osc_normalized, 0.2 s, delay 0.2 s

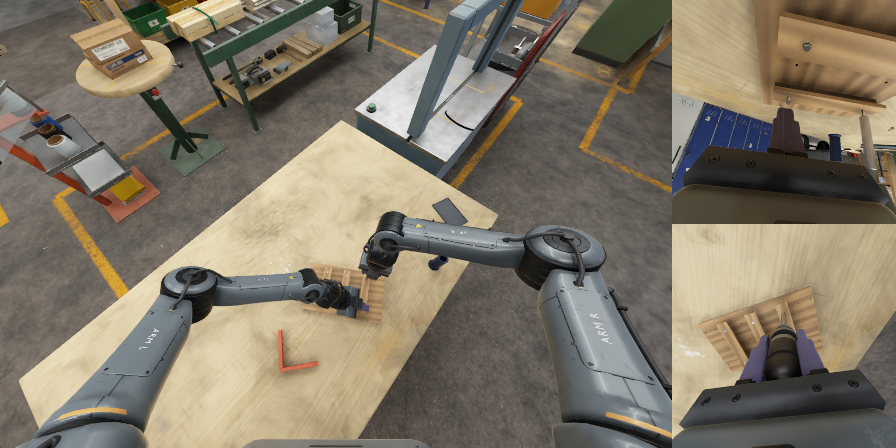R 412 -120 168, 0 1 -100, -30 -95 -1, 35. L 304 -103 64, -12 -63 -76, 98 -19 0, 0. Base. Head 0 64. Camera 222 0 930, 44 0 -90, 0 -100 0

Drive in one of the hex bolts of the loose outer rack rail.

[-0.001, 0.000, -0.003, 0.000, 0.000, 0.000, 1.00, 0.000, 0.000, 0.000, 0.000, 0.000, 0.000, 1.00, 0.000, 0.000, 0.000, 0.000, 0.000]
